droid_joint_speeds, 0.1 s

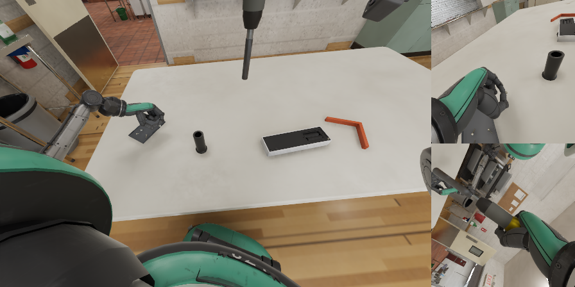R joints 78 15 -33 106 98 -62 -102, 444 121 510, 57 81 -10, -82 57 -7, 0, tips 36 65 102, 20 35 71, 6 34 70, -9 31 65, -22 30 62. L joints -8 49 27 102 88 -71 -21, 435 399 73, -3 -39 -92, -95 29 -9, 0, tips 17 -39 106, 19 -51 108, 7 -44 70, -10 -41 63, -21 -39 57. Torso joints 219. Base. Head 20 46. Camera 141 28 498, 53 24 -81, 34 -94 -5

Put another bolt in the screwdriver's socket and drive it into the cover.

[0.00, 0.00, 0.00, 0.00, 0.00, 0.00, 0.00, 1.00, 0.000, 0.000, 0.000, 0.000, 0.000, 0.000, 0.000, 0.000, 0.000, 0.000, 0.000, 0.000, 0.000, 0.000, 0.000, -0.07, 0.07, -0.03, -0.17, -0.39, 0.24, -0.50, 1.00, 0.000, 0.000, 0.000, 0.000, 0.000, 0.000, 0.000, 0.000, 0.000, 0.000, 0.000, 0.000, 0.000, 0.000, 0.000, 0.000, 0.000, 0.000, 0.00, 0.00, 0.00]
